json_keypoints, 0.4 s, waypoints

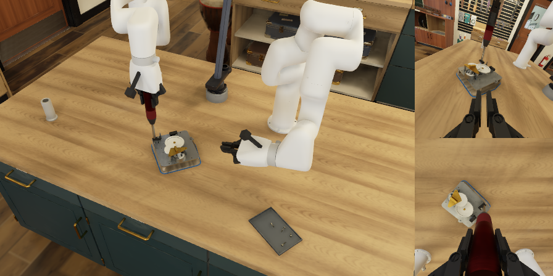R 424 -70 1010, 0 -1 -100, 0 -100 1, 36. L 404 222 878, 1 -98 -19, -96 -7 26, 8. Camera 1240 533 1739, -67 -31 -68, -43 90 0
{"right": {"points": [423.8, -69.4, 1129.6, 424.0, -42.0, 1009.4, 424.1, -98.1, 1009.8]}, "left": {"points": [402.0, 339.7, 901.5, 390.1, 221.1, 881.9, 417.1, 222.9, 874.5]}}

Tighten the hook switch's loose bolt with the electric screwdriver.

{"right": {"points": [422.4, -70.5, 1122.6, 422.2, -50.8, 1002.5, 422.3, -91.1, 1002.7]}, "left": {"points": [402.1, 339.7, 901.5, 389.7, 221.1, 882.0, 417.6, 223.0, 874.4]}}
